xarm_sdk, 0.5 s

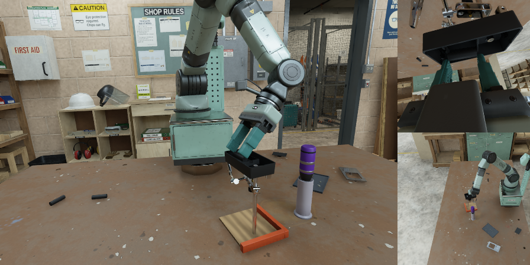R 421 61 221, 23 -61 -76, 96 28 6, 48. Camera 917 -73 391, -97 7 -24, 8 100 -4
arm.set_servo_cartesian([421.0, 61.4, 220.6, 175.2, 40.4, 102.9])
arm.set_gripper_position(430)

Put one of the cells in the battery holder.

arm.set_servo_cartesian([422.1, 60.7, 220.7, 173.9, 39.8, 102.1])
arm.set_gripper_position(340)
